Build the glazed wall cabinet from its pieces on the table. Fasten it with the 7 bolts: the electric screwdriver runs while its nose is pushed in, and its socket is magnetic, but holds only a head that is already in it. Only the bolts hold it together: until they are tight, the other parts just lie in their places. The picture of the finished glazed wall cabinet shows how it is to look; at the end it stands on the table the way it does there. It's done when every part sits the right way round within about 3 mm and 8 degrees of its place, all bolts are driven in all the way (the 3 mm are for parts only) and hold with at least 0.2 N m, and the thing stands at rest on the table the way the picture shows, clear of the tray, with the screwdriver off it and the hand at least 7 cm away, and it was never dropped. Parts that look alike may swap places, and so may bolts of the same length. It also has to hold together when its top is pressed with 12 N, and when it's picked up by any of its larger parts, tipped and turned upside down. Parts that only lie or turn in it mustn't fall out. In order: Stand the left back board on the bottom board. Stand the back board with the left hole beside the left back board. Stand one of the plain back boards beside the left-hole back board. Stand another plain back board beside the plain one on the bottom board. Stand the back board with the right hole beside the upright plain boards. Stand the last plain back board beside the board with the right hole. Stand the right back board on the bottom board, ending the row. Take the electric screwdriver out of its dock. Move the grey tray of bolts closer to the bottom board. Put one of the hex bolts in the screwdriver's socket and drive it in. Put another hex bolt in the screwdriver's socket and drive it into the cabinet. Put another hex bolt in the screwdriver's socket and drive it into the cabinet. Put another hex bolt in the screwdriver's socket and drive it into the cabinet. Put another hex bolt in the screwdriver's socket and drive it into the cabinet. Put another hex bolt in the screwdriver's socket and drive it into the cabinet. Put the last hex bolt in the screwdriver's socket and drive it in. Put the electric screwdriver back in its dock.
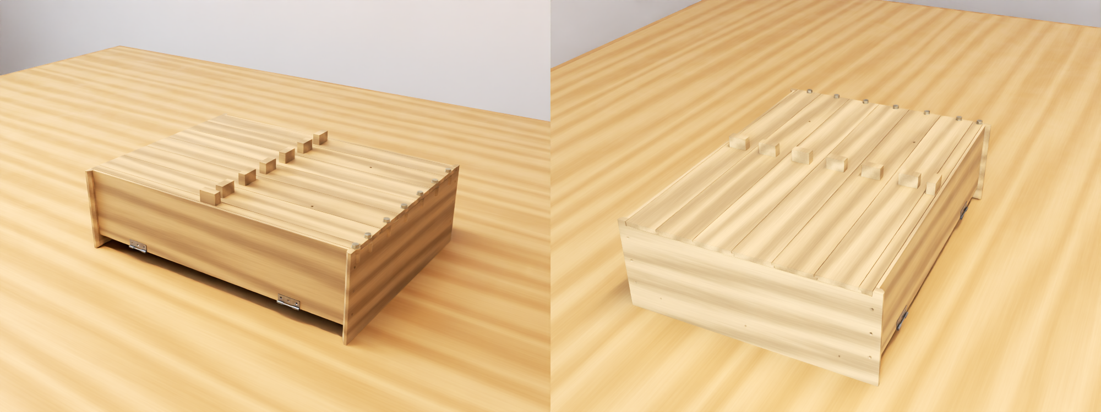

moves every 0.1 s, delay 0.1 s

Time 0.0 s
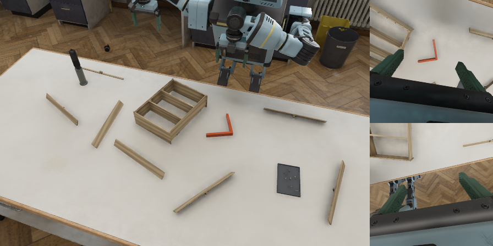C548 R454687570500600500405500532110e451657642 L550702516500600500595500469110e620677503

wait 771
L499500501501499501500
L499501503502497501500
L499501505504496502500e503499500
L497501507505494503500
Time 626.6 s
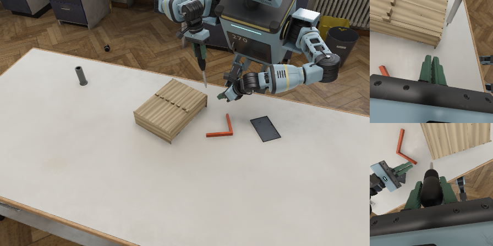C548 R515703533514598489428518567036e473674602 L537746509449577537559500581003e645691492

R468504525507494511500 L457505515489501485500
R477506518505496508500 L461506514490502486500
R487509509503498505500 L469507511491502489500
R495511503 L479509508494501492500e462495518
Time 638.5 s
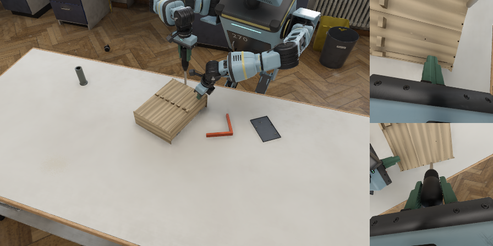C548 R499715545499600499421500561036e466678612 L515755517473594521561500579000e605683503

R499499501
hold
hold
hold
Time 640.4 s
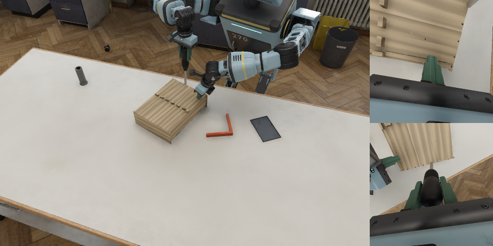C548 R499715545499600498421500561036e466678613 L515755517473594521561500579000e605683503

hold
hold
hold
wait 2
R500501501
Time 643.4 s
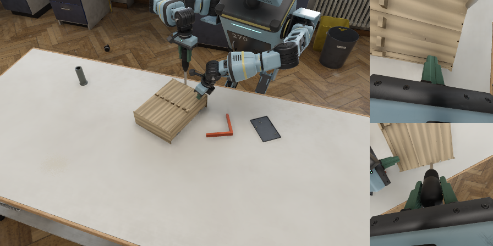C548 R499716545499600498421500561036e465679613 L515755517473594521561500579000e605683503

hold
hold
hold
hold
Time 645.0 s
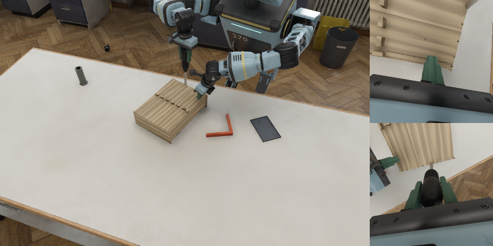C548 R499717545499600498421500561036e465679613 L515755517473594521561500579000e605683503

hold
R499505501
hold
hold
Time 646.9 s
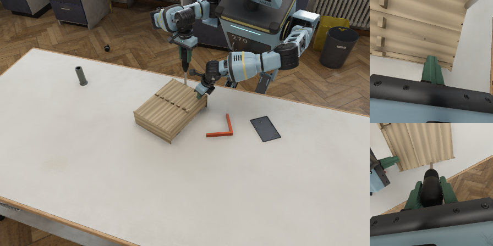C548 R499717545499600499421500561036e466696606 L515755517473594521561500579000e605684503

hold
hold
R500505500
hold
hold
R499504500
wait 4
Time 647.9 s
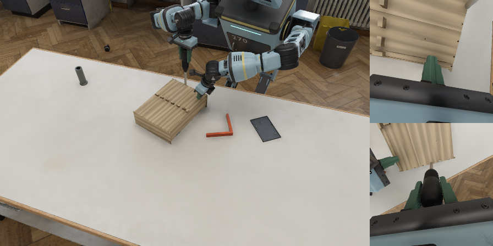C548 R499717545499600499421500561036e466696606 L515755517473594521561500579000e605684503

hold
hold
hold
hold
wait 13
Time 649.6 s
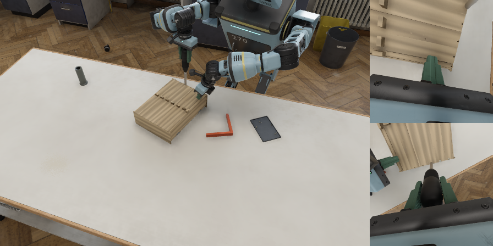C548 R499717545499600499421500561036e466696606 L515755517473594521561500579000e605684503

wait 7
L500501500
Re499498503 L501504501500499500500
R499502501 L501506501
R499501501e498493504 L500505500
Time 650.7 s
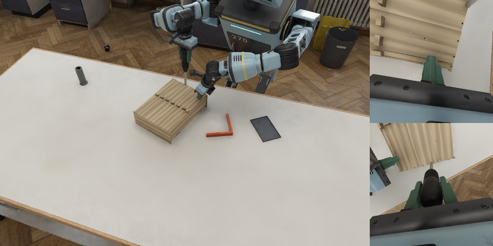C548 R499717545499600499421500561036e466696606 L516755517473594521560500580000e605683503

R499501500 L500505500
R499499500e499492503
R500497500
R500496500e500490503 L500503500
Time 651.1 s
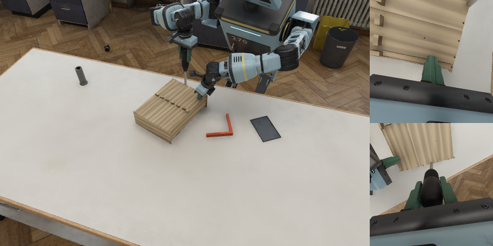C548 R499716545499600499421500561036e465692608 L516756517472594521560500580000e605685503

R500493501
R499490500e501487503
R500491500 L500502501
R500487499e501486503 L500499501
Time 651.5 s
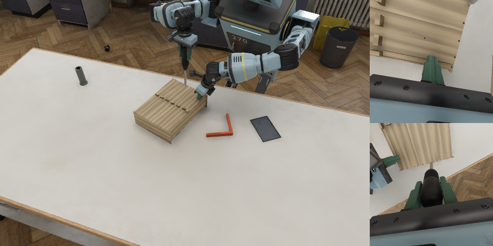C548 R499714545499600499421500561036e465688608 L516756517472594521560500580000e605684503

R500488500 L500495501
L500490500
L505487499500499499500
L514482497499499499500
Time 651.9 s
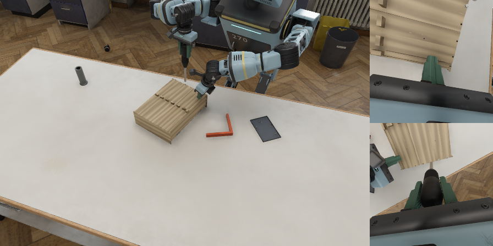C548 R499711545499600499421500561036e466684609 L516754517473594521560500580000e605683503

R501495500e501494502 L525487495498499497514
R501489500e502485504 L536498490498499496506e526489492
R505482495498498498500e505479502 L543506488498498495500
R516478486495493495500e508475498 L543507486497498495500
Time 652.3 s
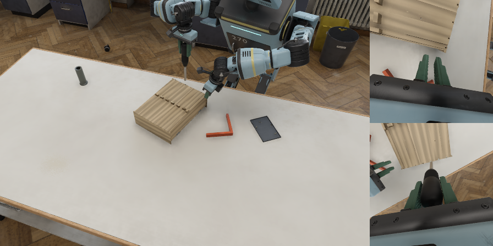C548 R499708545499600499421500561036e466682609 L528750514477596518558499581006e614678501

R526481478493488492500e511482491 L545511487497498495505
R534482471490484489500 L544508486497498495500
R537487469489482488500 L546510487497498494500
R535489470488483489500e510504481 L545508486497499495500e532494497
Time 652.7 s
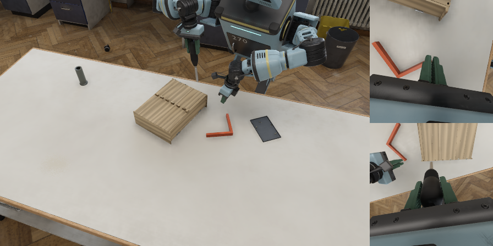C548 R511700535515598488411518543036e471675606 L548754508483598512555499583003e628675497

R529492474489485491500 L546511487497499495504
R523492479491488493500 L545510488497498495500
R517494484493492495500 L545510489497498495500e536509496
R513496490495494497500 L544509488497498495500e538515496
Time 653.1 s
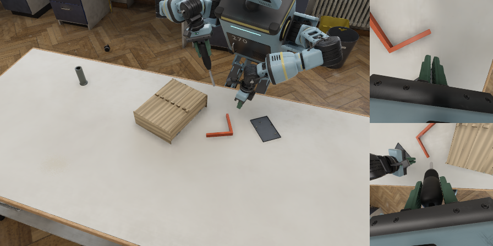C548 R523696524530593479408534520036e474677598 L568758502490599507553499585005e642673496

R509496494496496498500 L544509487497498495503e538516499
R506498496497497498500 L545508486497498495500e538517501
R504498497 L542508487497498495500e536518503
R502498498499499499500 L533510489497498496500
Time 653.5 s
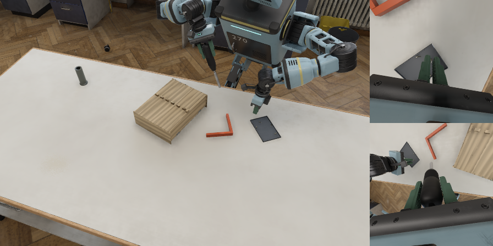C548 R527695521534591476408538513036e476678596 L587762496496600503551500586006e660680495

R501500499 L522513494498499497500
L509512497
L503513500
L500509499
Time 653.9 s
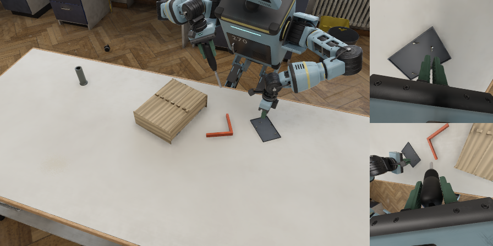C548 R527695521535591476408538512036e476679596 L595768494500600500550500587006e668685497

L499506499
L500504500
L500502501
L500501501
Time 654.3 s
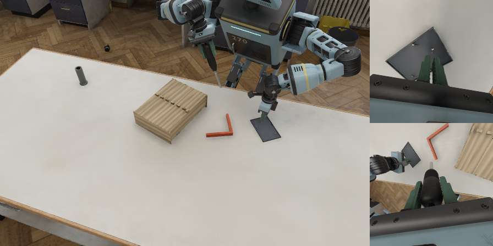C548 R527695521535591476408538512036e476679596 L595770494500600500550500587006e667686496

hold
L500500500
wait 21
L500505500
L501512501e500512498
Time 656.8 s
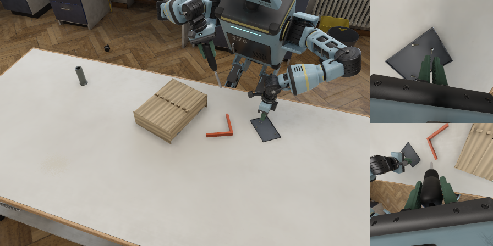C548 R527695521535591476408538512036e476679596 L595770494500600500550500587006e667686496

L501515500
L502515499
L501511500
L500507500
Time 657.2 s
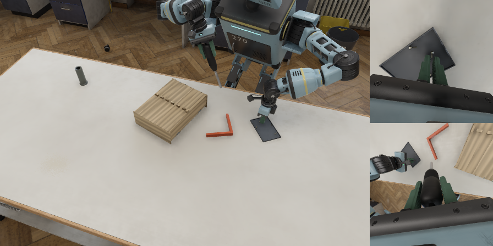C548 R527696521535591476408538512036e476678596 L596777494500600500550500587006e667691495

L500505500
L500504501
hold
L500501500
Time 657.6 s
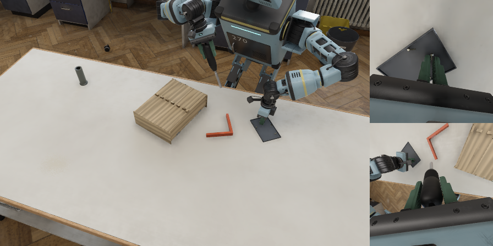C548 R527695521535591476408538512036e476678596 L596779494500600500550500587006e666692495

L500500500500499500493
L500500500
hold
hold
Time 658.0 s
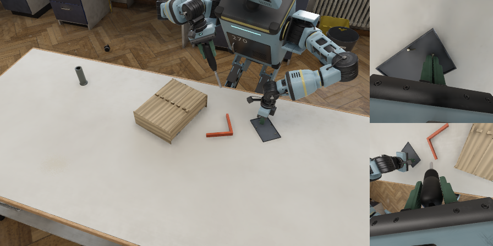C548 R527695521535591476408538512036e476678596 L596779494500600500549500587001e666692495

hold
hold
hold
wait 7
L500495500
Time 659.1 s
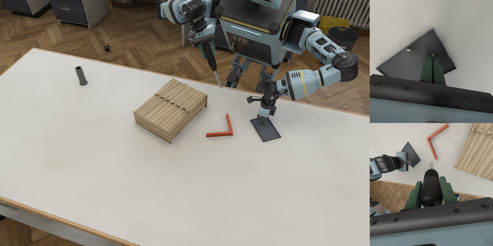C548 R527695521535591476408538512036e476678596 L596779494500600500549500587001e666692495

L499489500
L495482502502501502500
L488477504504501506500
L476476508508501512500
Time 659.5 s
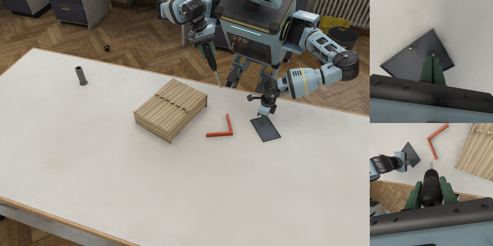C548 R527695521535591476408538512036e476678596 L595774494499600501549499587001e667691495

L465477511512502518500
L460479513514502521500
L459480513514502522500e500508499
L459479513513502522500
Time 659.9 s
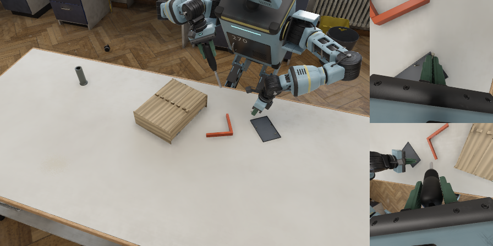C548 R527695521535591476408538512036e476678596 L581764499476595517552498586001e669692496

L460478512513501522500
L463479511513501521500
L465480510512501519500
R502505500 L471483508509501516500
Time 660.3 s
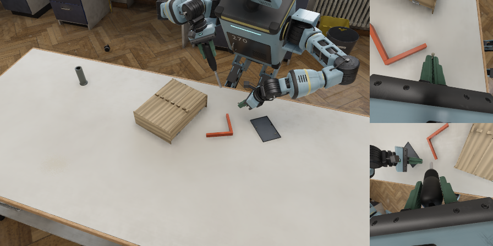C548 R527695521535591476408538512036e476678596 L564755504448578535554498584001e667697495

R504512499 L477487505507501513500
R506515498499500499500 L484491504506500510500
R506514498 L489494503504500507500
R506513498 L493496502502500504500
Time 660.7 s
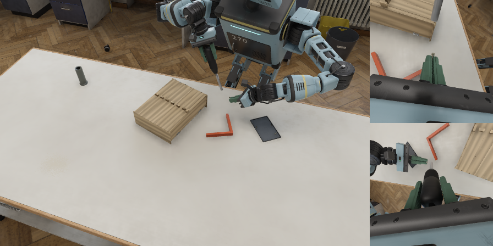C548 R529700520535590475408539512036e475681595 L553749507435561545556499583001e665704494

R505512498 L495497502502500503500
R504509498 L497498501
R503505498 L498499501501500501500
R502502499
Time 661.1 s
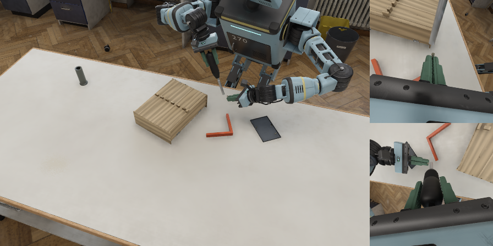C548 R531706519535590475409539512036e475684595 L551748507432557546556499583001e664705494

R502501500
L500500500
R501500500
hold
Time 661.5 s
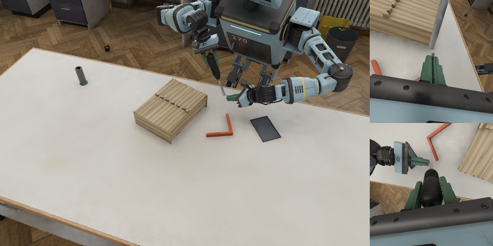C548 R532707519535590475409539512036e475684594 L551747508432556546556499583001e664706494

hold
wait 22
R501499500499497501500
R502498500497492502500
R503498500495486504500
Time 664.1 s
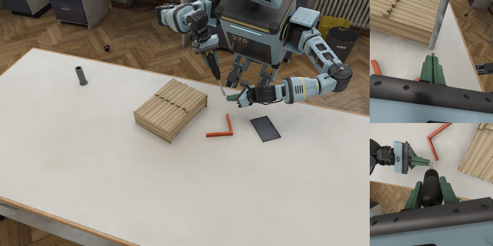C548 R532707519535590475408538510036e476685594 L551747508432556546556499583001e664706494

R504498499494482505500e503498497
R505498499493480505500
R505497499493480504500
R503499499495487503500
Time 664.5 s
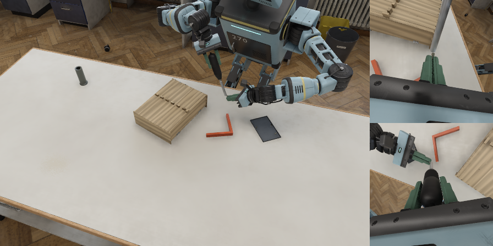C548 R534706518535591476407532483036e477684592 L551747508432556546556499583001e664705494

R501499500497495501500
R500498500499498500500
R500498500
R501499500
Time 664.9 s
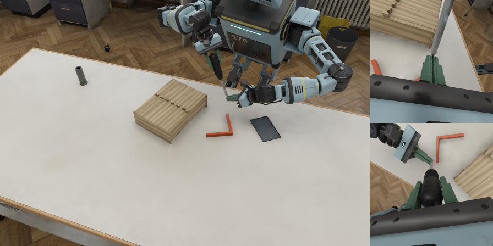C548 R535706518536590476409528470036e477685592 L551747508432556546556499583001e664705494

R501500500
R501501500
hold
R500500500500501500500
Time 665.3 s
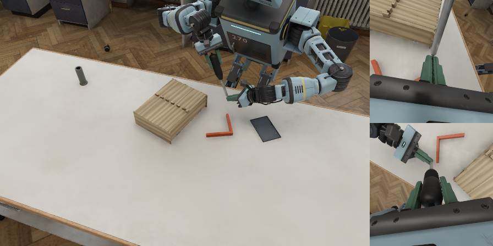C548 R535706518536590476409528470036e477685591 L551747508432556546556499583001e664705494

R500500500501504499500
R500500500504511497500
R500500500508520495500
R500499500509524494500
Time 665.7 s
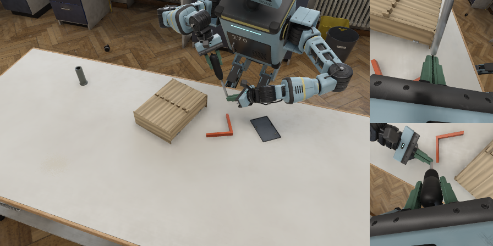C548 R535707518536590476407531478036e477685591 L551748508432556546556499583001e664705494

R500499500509525494500e500493503
R500499500510525494500 Le500498500
R500499501509524494500e500495502
R500498500504512497500 Le500496500
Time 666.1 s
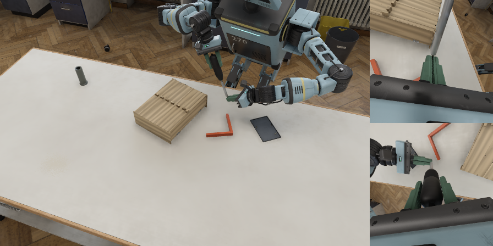C548 R535707518535591477410540518036e477683592 L551748508432556547556499583001e664706494

R500504501500498500500 L501503501
R500497500500502500500
R500501501506515496500
R500499500509523494500
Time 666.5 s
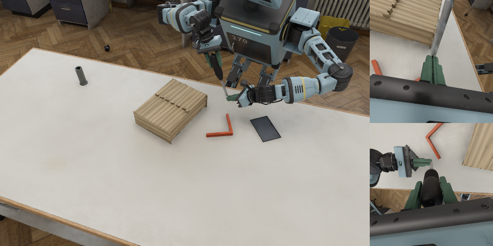C548 R535707518535591476414541529036e477682593 L551747508432556546556499583001e664705494

R500499500510525494500
R500499500510525494500
R500499500510524494500
R500499500510524494500
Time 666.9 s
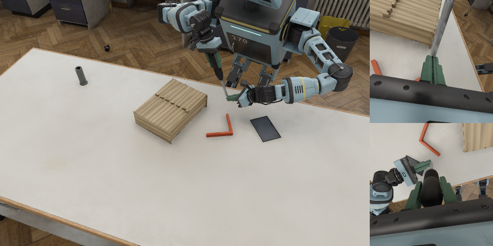C548 R535707518535591476435541564036e477681593 L551747508432556547556499583001e664705494

R500500500509524494500
R500499500504511497500
R500499501498495501500e499498501
R500499501495488503500
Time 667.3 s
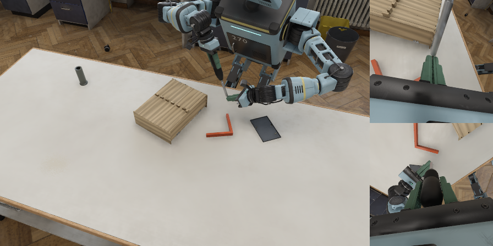C548 R535707518535591477459537584036e478680593 L551747507432556546556499583001e664705494

R500499500495488503500
R500500500497491502500
R500498500498495501500
R500498501
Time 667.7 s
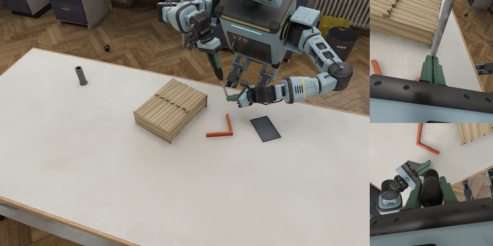C548 R535707518535591477445540574036e477680593 L551747508432556546556499583001e664704494

R500498501500499500500
hold
R500498501
hold
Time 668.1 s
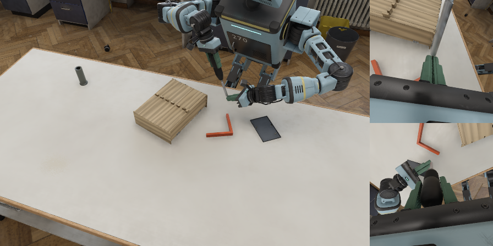C548 R535707518535591477444540572036e477680593 L551747508432556546556499583001e664704494

hold
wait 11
L500500500500500500514
L500501500500500500507
hold
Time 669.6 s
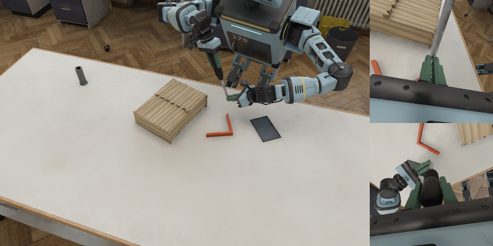C548 R535707518535591477444540572036e477680593 L551747508432556547556499583011e664704494

R498495501 L503497498
R496490502 L508493495
R488488508501499503500 L506490494494502500500
R478490518502496507500 L500491496487506500500
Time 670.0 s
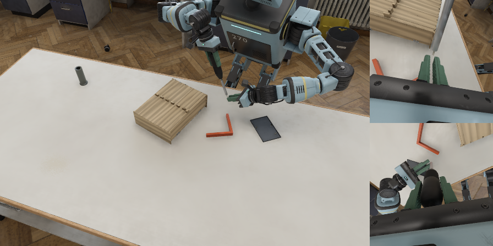C548 R534705518535591477443540572036e477679594 L552746506431556547556499583007e665704494

R468495525504494511500e492489516 L488495501480510500500
R462500528506492514500 L475501507476513500503
R460503530507491515500 L469504510474515499503
R458503531508491515500 L468504509474516498496
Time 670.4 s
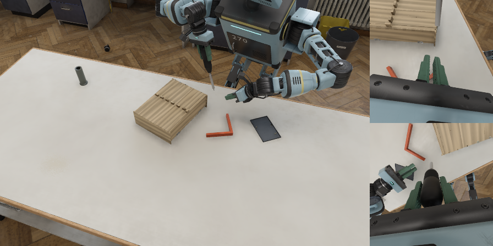C548 R522703528522597485432526569036e474676600 L547744507437568539567521572010e658699493

R462504529508492513500e492494517 L469504509475517497500e454478499
R470504523507493511500e495492515 L468505509476517496500
R481507515505496508500 L468505509476518496500
R491510507502498504500e496500506 L469504509477519495495
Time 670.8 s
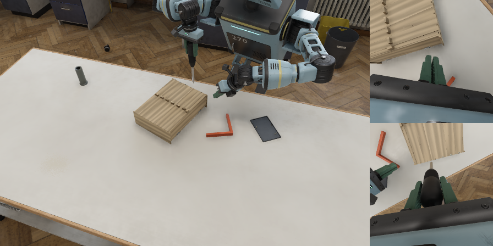C548 R506705540503600498421504561036e471673607 L533746511449582525583539540003e638691492

R498511502 L472503509480518494500
R500508500 L475503508483516494500
R500505500 L480506507487513494500
R501502499 L484506505490510496500
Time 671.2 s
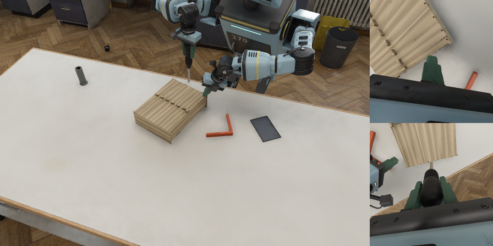C548 R503709542500600500420500560036e469674608 L521748514461592510592539504000e617685497

R500501499 L489509504493507497500
L495512502
R500500500 L499511501499501500500
L500507500
